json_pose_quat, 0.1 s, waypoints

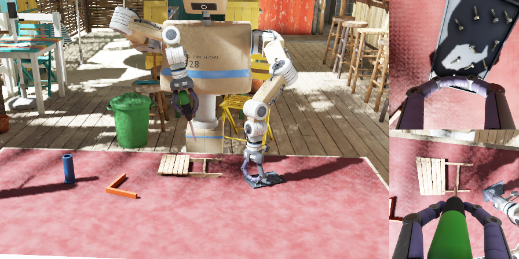R 351 -63 267, 0 20 -98, 0 98 20, 28, tips 0 -23 146, 0 22 146. L 435 204 4, 0 0 -100, 71 70 0, 0, tips 0 7 129, 0 -6 130. Base. Camera 1936 49 828, -93 -5 -37, -5 100 0
{"right": {"position": [0.351, -0.063, 0.267], "rotation": [0.000, 0.001, 0.995, 0.100], "gripper": 0.028, "thumb": [0.000, -0.023, 0.146], "index": [0.000, 0.022, 0.146]}, "left": {"position": [0.435, 0.204, 0.004], "rotation": [0.001, -0.385, -0.923, 0.000], "gripper": 0.000, "thumb": [0.000, 0.007, 0.129], "index": [0.000, -0.006, 0.130]}, "base": [0.000, 0.000, 0.000]}

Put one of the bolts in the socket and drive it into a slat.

{"right": {"position": [0.352, -0.063, 0.269], "rotation": [0.000, 0.003, 0.995, 0.098], "gripper": 0.014, "thumb": [0.000, 0.004, 0.134], "index": [0.000, -0.019, 0.122]}, "left": {"position": [0.437, 0.194, 0.031], "rotation": [0.000, -0.384, -0.923, 0.001], "thumb": [0.000, -0.002, 0.124], "index": [0.000, 0.007, 0.122]}, "base": [0.000, 0.001, 0.000]}
